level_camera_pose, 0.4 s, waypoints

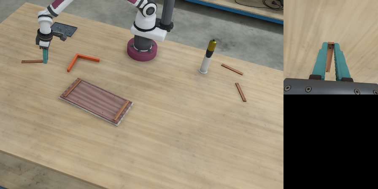R -397 953 1035, -16 99 0, 3 0 -100, 15. Camera 1781, 7 75 66, 100 -9 0
R401738509484599500503500400015

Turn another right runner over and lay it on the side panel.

R420727506530595500497500400012
